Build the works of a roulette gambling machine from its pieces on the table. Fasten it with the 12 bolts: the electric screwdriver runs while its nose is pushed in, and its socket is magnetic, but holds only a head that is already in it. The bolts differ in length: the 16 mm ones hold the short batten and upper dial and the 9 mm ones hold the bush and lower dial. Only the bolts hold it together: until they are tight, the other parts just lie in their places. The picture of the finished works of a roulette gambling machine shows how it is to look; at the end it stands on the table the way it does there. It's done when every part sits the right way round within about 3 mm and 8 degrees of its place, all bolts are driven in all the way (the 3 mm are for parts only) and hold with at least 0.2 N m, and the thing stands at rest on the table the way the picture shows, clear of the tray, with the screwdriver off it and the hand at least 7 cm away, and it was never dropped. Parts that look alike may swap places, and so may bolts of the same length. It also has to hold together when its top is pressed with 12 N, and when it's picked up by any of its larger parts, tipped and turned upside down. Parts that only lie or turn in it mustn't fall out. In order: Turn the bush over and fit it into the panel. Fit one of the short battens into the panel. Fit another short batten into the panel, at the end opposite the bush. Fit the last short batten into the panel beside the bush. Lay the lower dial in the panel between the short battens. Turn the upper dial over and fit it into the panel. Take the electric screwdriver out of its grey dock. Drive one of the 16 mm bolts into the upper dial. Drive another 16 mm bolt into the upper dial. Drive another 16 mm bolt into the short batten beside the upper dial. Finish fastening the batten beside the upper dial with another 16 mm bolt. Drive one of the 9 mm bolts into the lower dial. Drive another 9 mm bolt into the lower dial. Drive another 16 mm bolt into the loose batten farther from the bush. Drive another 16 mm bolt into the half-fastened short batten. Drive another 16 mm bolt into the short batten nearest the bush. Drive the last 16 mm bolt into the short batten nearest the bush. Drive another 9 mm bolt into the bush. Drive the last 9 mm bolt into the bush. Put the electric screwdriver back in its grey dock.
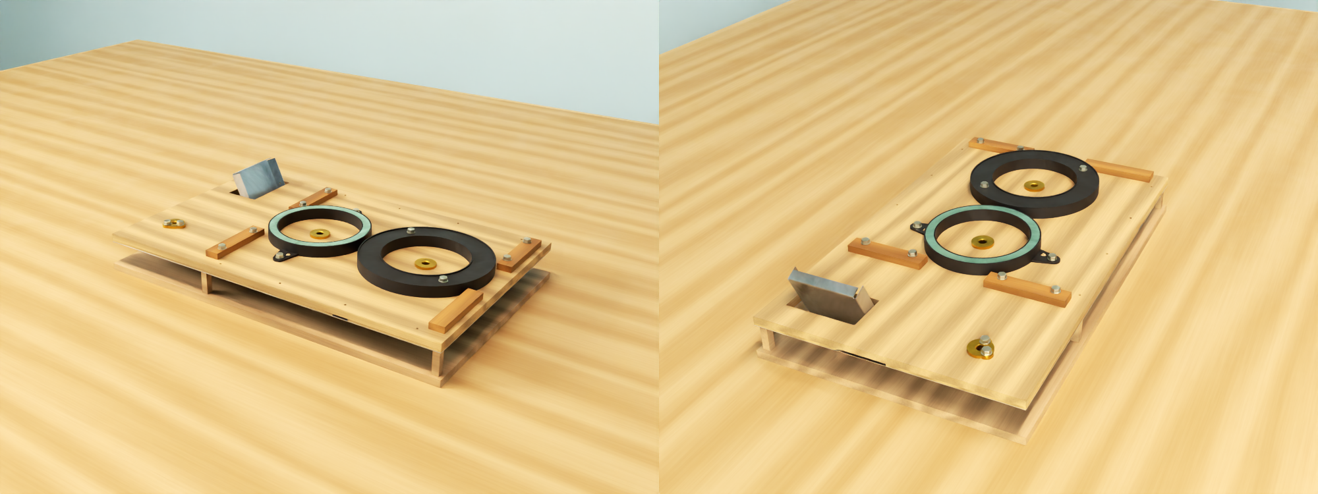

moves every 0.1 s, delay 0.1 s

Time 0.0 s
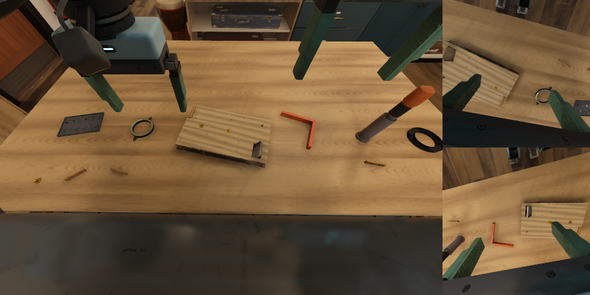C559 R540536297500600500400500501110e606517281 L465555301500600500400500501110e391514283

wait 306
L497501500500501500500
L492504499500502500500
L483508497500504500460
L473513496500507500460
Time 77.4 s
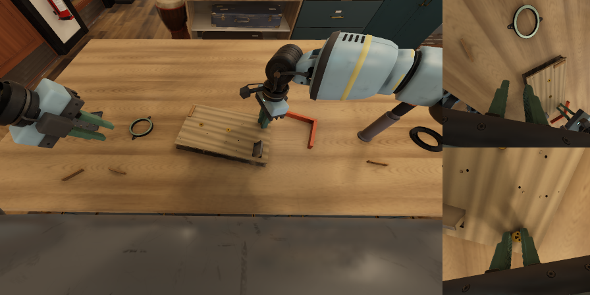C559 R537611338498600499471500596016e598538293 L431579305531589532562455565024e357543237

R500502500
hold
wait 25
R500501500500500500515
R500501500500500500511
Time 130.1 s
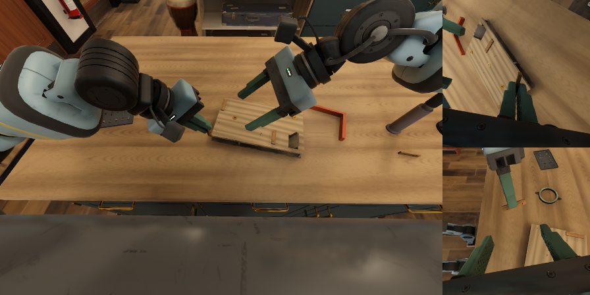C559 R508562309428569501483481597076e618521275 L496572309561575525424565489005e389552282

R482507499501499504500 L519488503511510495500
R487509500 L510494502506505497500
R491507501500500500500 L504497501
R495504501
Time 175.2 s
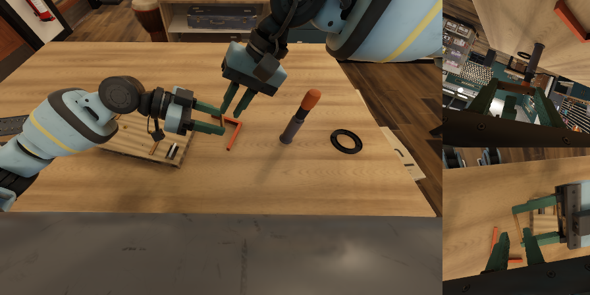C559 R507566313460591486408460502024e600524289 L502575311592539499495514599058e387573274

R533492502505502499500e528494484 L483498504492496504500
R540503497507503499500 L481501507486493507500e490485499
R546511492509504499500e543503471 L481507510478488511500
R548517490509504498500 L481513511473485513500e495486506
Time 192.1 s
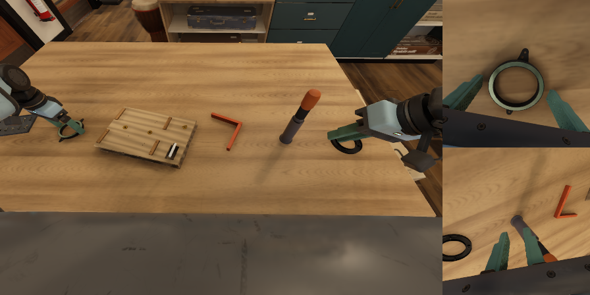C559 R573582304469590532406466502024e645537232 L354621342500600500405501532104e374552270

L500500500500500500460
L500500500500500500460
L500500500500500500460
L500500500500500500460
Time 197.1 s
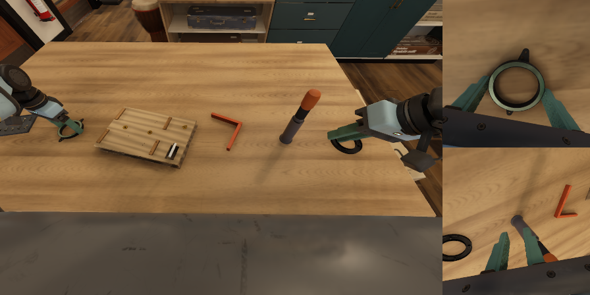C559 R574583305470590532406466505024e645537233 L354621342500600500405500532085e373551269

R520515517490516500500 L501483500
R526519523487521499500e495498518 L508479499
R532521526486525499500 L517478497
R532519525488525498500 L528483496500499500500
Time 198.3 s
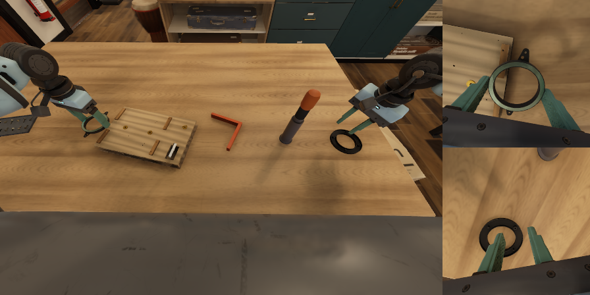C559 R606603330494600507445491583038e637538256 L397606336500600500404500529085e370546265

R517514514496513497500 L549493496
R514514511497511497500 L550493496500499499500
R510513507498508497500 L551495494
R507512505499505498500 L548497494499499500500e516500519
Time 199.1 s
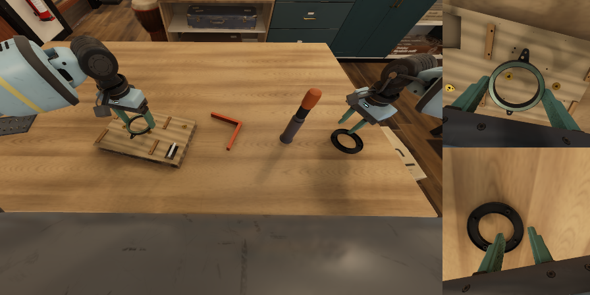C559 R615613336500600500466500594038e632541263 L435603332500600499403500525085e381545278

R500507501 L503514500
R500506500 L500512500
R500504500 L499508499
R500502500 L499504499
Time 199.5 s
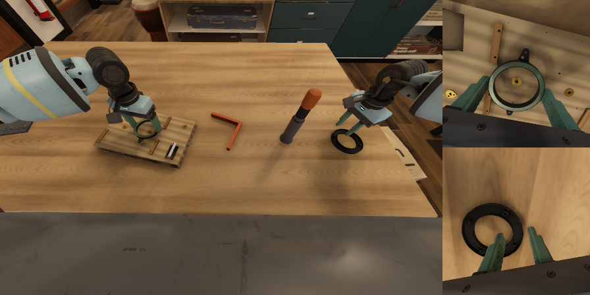C559 R615616336500600500466500594038e632542264 L437609332500600499403501525085e382548279

L499501500
hold
hold
L500500500
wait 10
L500501500
L501502500
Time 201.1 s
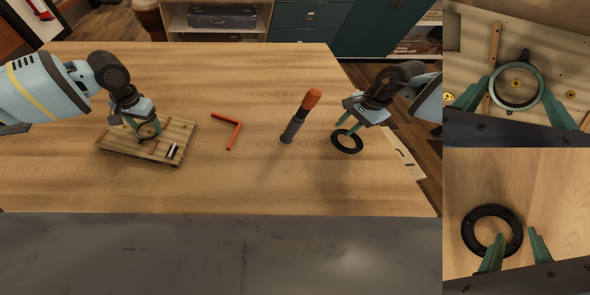C559 R615617336500600500466500594038e632542264 L437610332500600499403501525085e381548278

L501503500500499500500
L501503500
L500503500
hold
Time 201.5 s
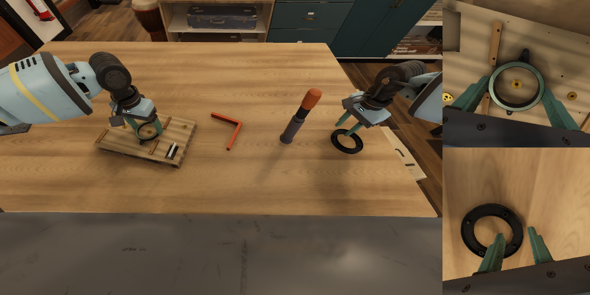C559 R615617336500600500466500594038e632542264 L437611332500600499403501524085e382549279

hold
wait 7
L500501500
L500502500
L500503500
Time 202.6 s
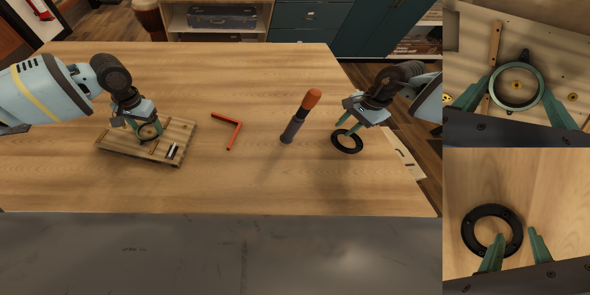C559 R615617336500600500466500594038e632542264 L437611332500600499403501524085e382549279

L500503500
L500503500
hold
L501501500
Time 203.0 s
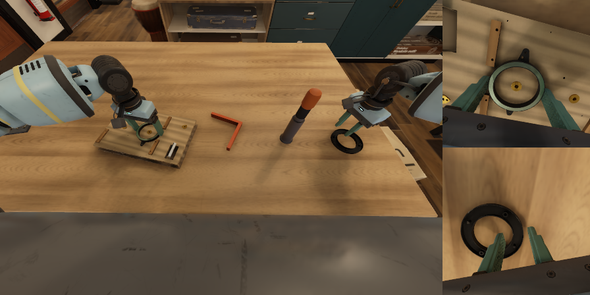C559 R615617336500600500466500594038e632542264 L437612332500600499403501524085e382549279

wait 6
L500501500499500500514
L500501500499500500511
L500500500500500500500
hold
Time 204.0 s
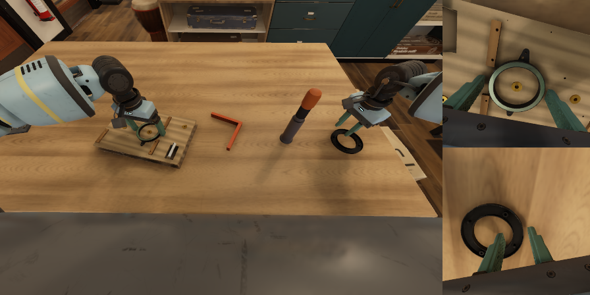C559 R615617336500600500466500594038e632542264 L437613332500600499403501524096e382549279

hold
hold
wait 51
R499502500500501500500
R498504500
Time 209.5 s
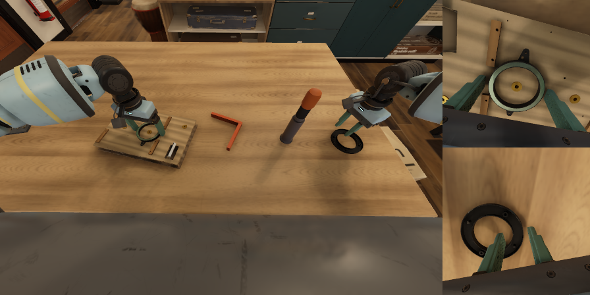C559 R615617336500600500466500594038e632542264 L437613332501600499403501524096e382549279

R497506500
R497506500
R498506500
R499506500
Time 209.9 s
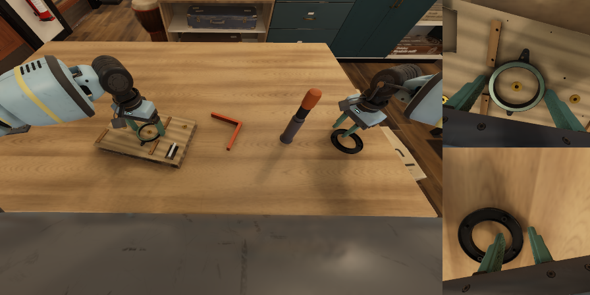C559 R614619336500600500467500594038e631543264 L437613332501600499403501524096e382549279

R500504501
R500503501
hold
hold
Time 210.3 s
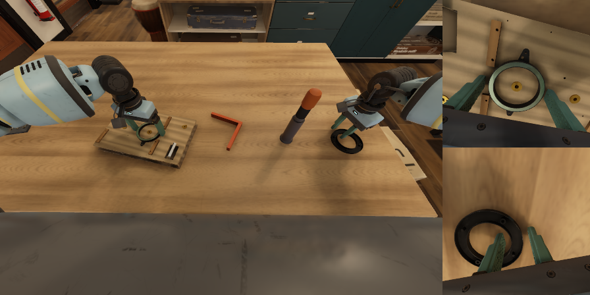C559 R614621336500600500467500594038e631544265 L437613332501600499403501524096e382549279

R500499500500500500463
hold
hold
hold
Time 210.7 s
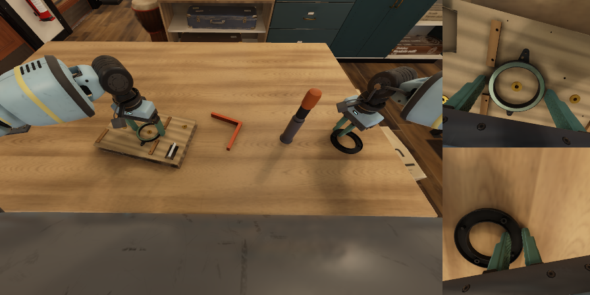C559 R614621337500600500466500594019e631543265 L437613332501600499403501524096e382549279

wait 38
R500496500 L500497500
R499491500 L500493499
R499483500500501501500 L501489499500500499500
R498477496500504502500 L502487498500501497460e497492498
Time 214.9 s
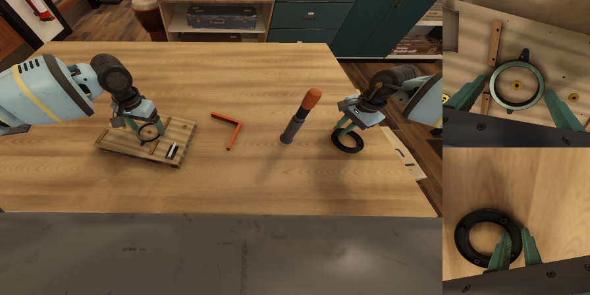C559 R613618336500600500467500594019e631542264 L437610332501600499403501524096e382548278

R492476487500508504500 L505484497500502495460
R485480477499513507500 L508483495500504492460
R481483466498520510500 L512484493501505488461
R477484458497525513500 L516485491501507484500
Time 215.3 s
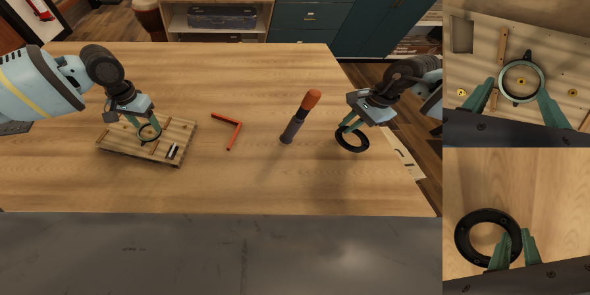C559 R609609329492600500482498598019e637539255 L440604330511599499405510528055e378547276

R474487453495526514500 L522487489502509479500
R472489453493526515500 L526489487503510475500
R469488452492527515500 L527488486504510473500
R468486454491526515500 L526487487505509474500
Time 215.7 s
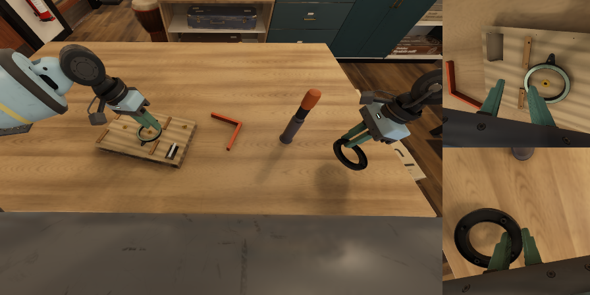C559 R597603309472596500522506597019e644540237 L450598325542591499418539542038e373551269

R468485456489526515500 L526486486506509474500e489510482
R466486461488525515500 L527486486507509473500
R461489470487524515500 L526486486508508473500
R455492480485524515500 L525487486508507473500
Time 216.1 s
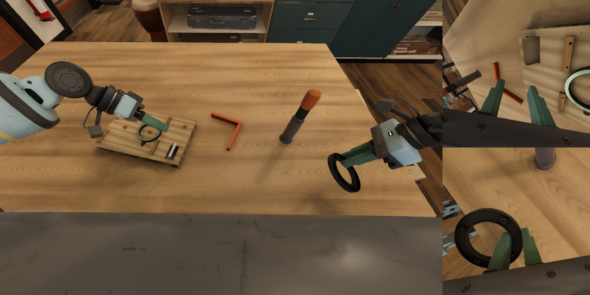C559 R582597291452588501553528580019e647539224 L461592319574567499445562556038e369556261

R449494492484523515500 L524486487509506473500
R445496500484522514500 L523486487510505473500
R443496502483521514500e495501530 L522486486511504473500
R443494501482520515500 L521486486511502473500
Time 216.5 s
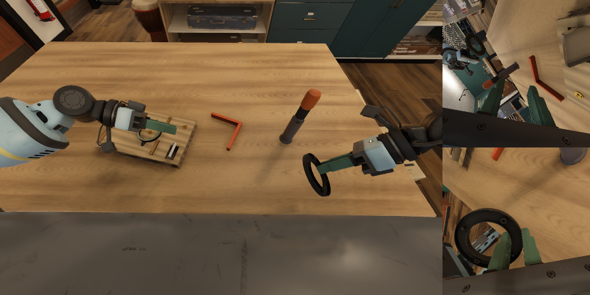C559 R560595288434575501566557548019e645540232 L472586313595533499477568569038e369567255

R444494503480519515500 L521484486511501474500
R445495505479518515500 L521484486511501475500e521549484
R448493511479517514500 L521486487510501475500e531558481
R450491516478516514500 L521488488509500477500e537557481
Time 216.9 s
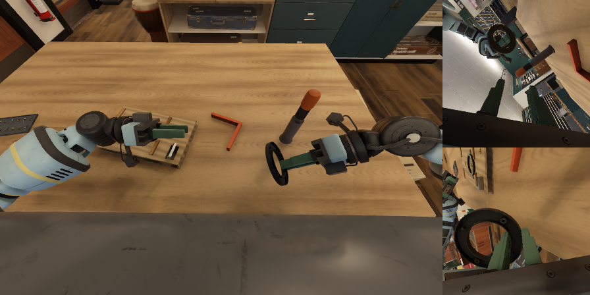C559 R535592290419559501559580508019e640543249 L481579307600494499504559580038e378588248

R451489522477515515500e477508542 L521489491507499483500e536545485
R454488526477513515500 L520491494505498489500
R459488526479511513500 L519492496503499493500
R464490523481509511500 L517493497502500495500
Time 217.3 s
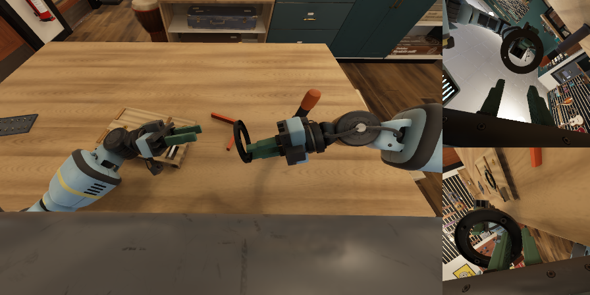C559 R514587299409541501538587468019e630548265 L490575303596472499515549586038e390602245

R475493517487506508500 L515494498
R485497512492504505500 L513495498
R493499506 L509496499
R498500502499501501500 L506498500
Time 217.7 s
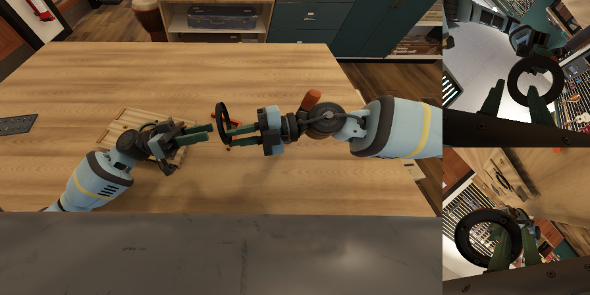C559 R505585306405531502526582450019e624552271 L496572302595469498517547587038e394603246

hold
hold
hold
hold
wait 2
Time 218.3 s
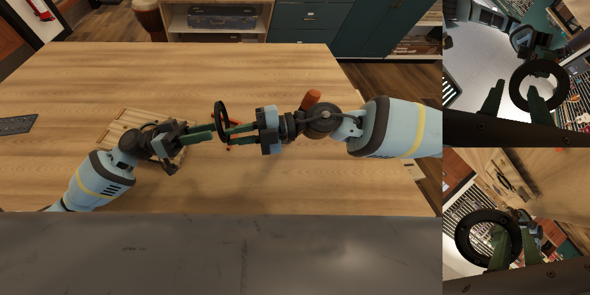C559 R505585306405531502525582449019e624552271 L497572303595469498517547586038e394603247

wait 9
L501500500
L502499500
L503498500499500500500
L504498500
L504498500
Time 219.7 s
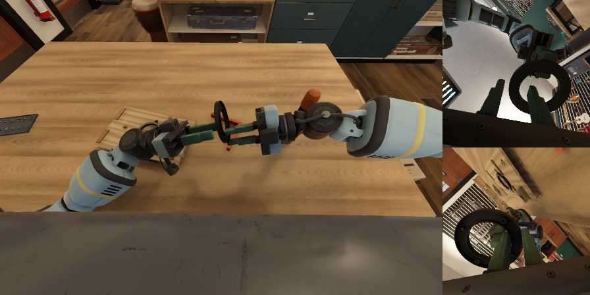C559 R504585306405531502525582449019e624552271 L498572303595469499517548586038e395604248

L505497500499501500500
L506497500
L505497500
L504497500499500500500
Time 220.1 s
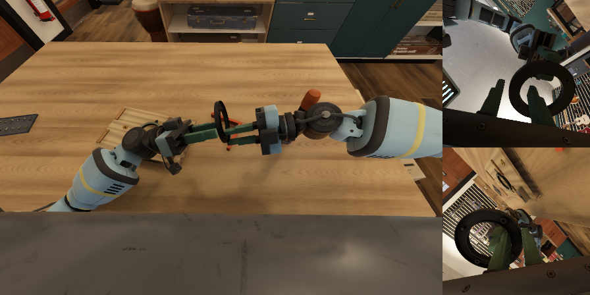C559 R505585306405531502525582449019e624552271 L500570303595469498518549585038e396603249

L503498500
L502499500
hold
hold
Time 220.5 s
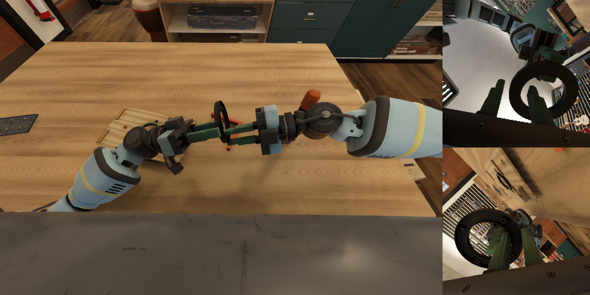C559 R504585306405531502525582449019e624552271 L501570303595469498518550585038e396603250

L500500500500500500462
hold
hold
hold
hold
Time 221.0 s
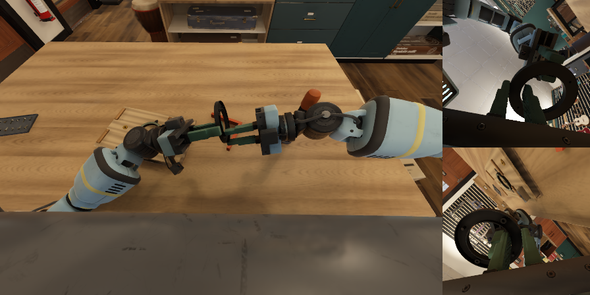C559 R504585306405531502525583450019e624552271 L501570303595469498518550585022e397603250

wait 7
R500500500500500500519
hold
hold
hold
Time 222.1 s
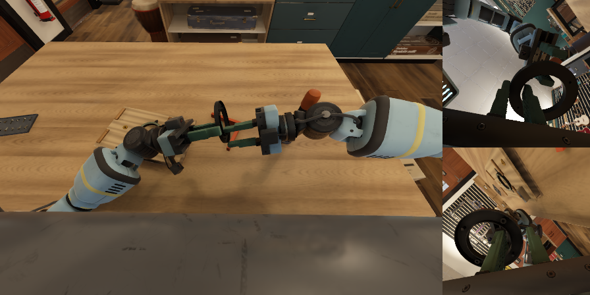C559 R504585306405531502525583450038e624552271 L501570303595469498518550585022e396603250

R502499500
R506498501
R513497499501500499500
R519496495502500497500
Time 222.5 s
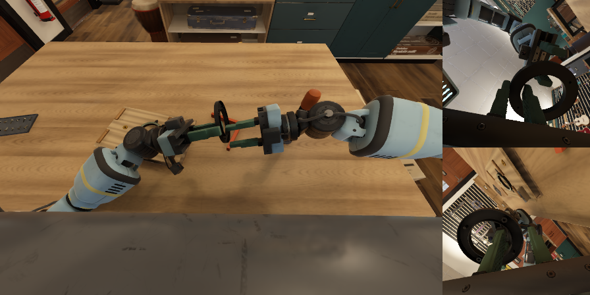C559 R507584306405531502526583450038e626552269 L501570303595469498518550585022e397603250

R525496487506500494500 L498501500
R530497479511500489500 L494502499
R534499473514499485500 L486505501501500503500
R537500470516498481500 L477509504504500508500
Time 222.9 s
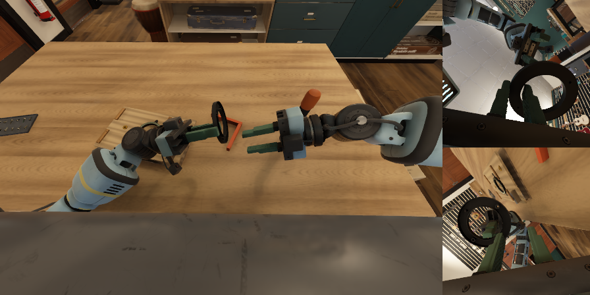C559 R522583296413548509542584465038e635540258 L497571303596472498516549586022e394603248

R542500474517497479500 L468514508507500515500
R547500482518497478500 L460517511510499523500
R551501491517496477500 L454519513512499529500e456451506
R553501501515494476500 L450519513514501532500
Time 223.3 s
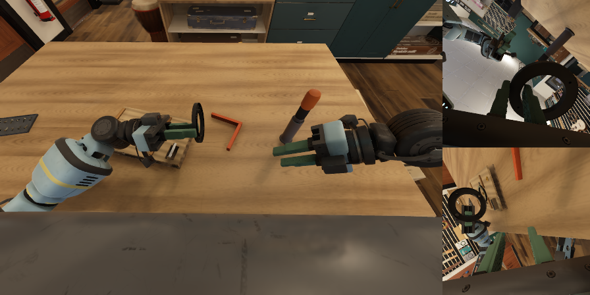C559 R540583289429567519566574486038e644534238 L482578307600502497502540592022e378588250

R554500510514493475500 L448520515514503534500
R553498519513492475500 L449522517514504534500
R547497525511492476500 L449523517513506534500
R539497528509493478500 L447523516512507534500e491471509
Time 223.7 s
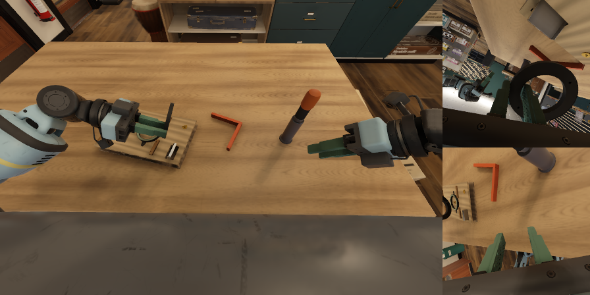C559 R563582296454584528588546507038e646535230 L459587314586551497493517598022e369570253

R529498526507494482500e497489511 L446521516511509533500
R520499519505496488500 L445518516510510533500
R512500512503498493500 L445515516509511534500
R505501504501499497500 L446514515508512535500
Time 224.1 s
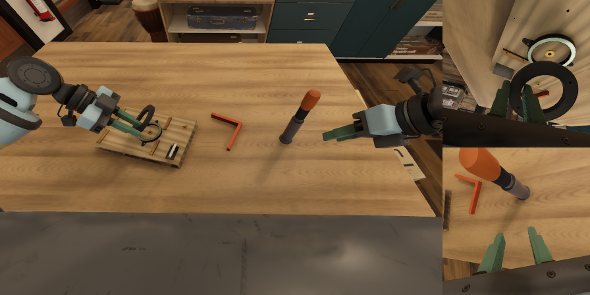C559 R572581304468589532595528516038e645532233 L434596321550587498503500600021e368561257

L449514514506513533500
L453516513504512530500
L462517511502510524500
L475517508501507516500
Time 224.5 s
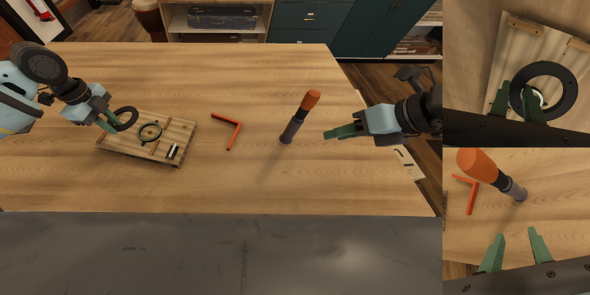C559 R572581305469589532595527516038e645532233 L413602326508600499520499598021e370559262

L487517505501504509500
L495517502
L500514500
L501510500
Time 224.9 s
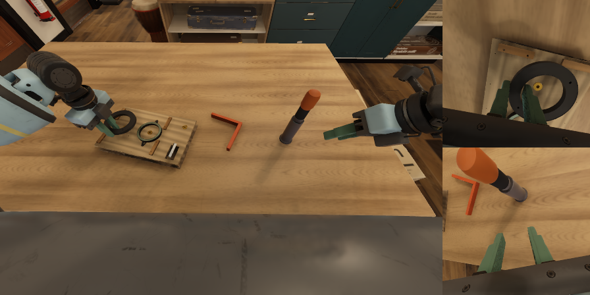C559 R572581305469589532595527516038e645532233 L409609328500600500524500597021e370560262

L501506500
hold
hold
hold
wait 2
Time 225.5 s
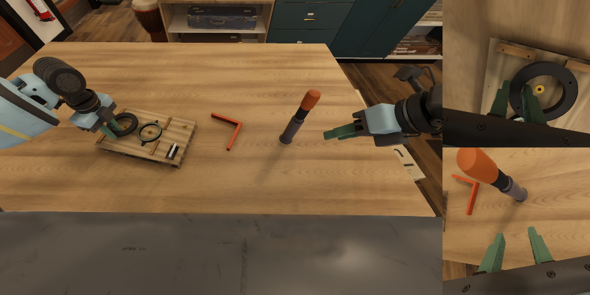C559 R572581305469589532595527516038e645532233 L410610328500600500524500597021e371561262

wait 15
L500501500
L500503500
L501504500
L501505500
L500505500
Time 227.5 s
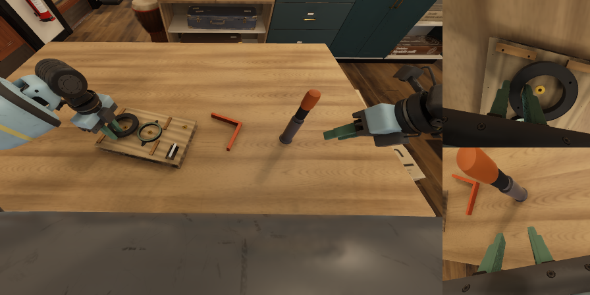C559 R572581305469589532595527516038e645532233 L410612328500600500524500597021e371562262

L500505500500499499500
hold
hold
hold
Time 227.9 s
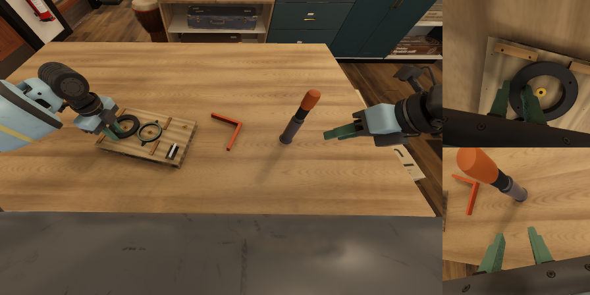C559 R572581305469589532595527516038e645532233 L410613328501600500523500597021e371562262

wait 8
L500501500
L500502499
L500503499
L500503500
hold
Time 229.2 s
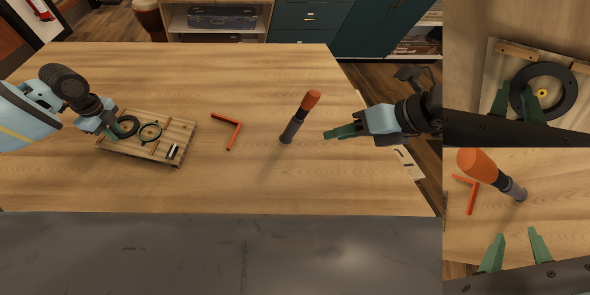C559 R572581305469589532595527516038e645532233 L410614327501600500523500597021e371562261

hold
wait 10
L500501500500500500515
L500501500500500500509
hold
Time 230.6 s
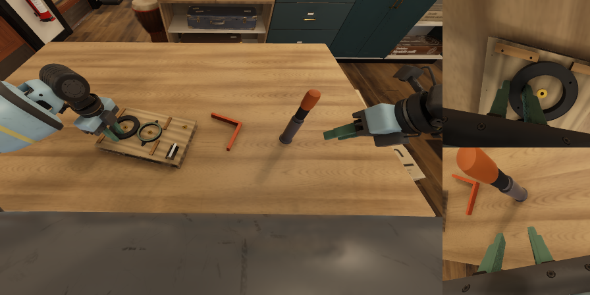C559 R572581305469589532595527516038e645532233 L410614328501600500523500597035e371562261

hold
hold
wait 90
R500499502500499499500 L500500500
R498496505500496497500 L500496500
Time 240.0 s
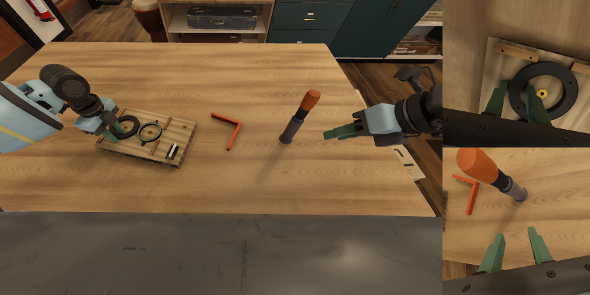C559 R572581305469590532595527517038e645532234 L410614327501600500523500597030e371562261

R496492509499491494526 L500491499501500500500
R494485515498485490500 L501484499
R493478521497479486500e481471539 L504478496501500499500
R490473528496473484500 L509473491503500496500e491488493
